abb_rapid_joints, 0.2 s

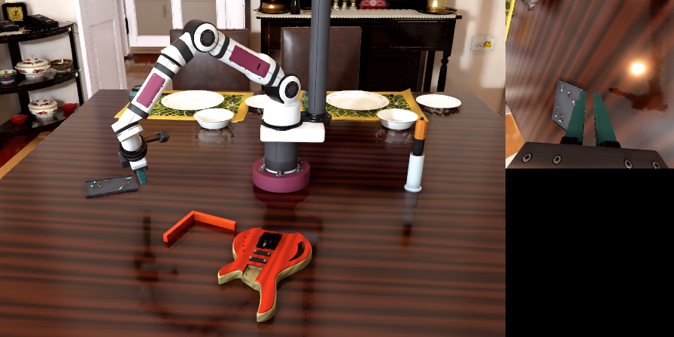R joints 52 50 88 -56 77 10, 140 -382 830, -58 -8 -81, 72 43 -55, 12. Camera 1430 4 1467, -90 -6 -42, -6 100 -1
MoveAbsJ [52.3,50.5,88.2,-55.8,77.0,10.4], vmax, fine, tool0;
g_MoveTo 12.2;

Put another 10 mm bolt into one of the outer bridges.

MoveAbsJ [58.0,50.2,85.8,-50.9,74.1,10.9], vmax, fine, tool0;
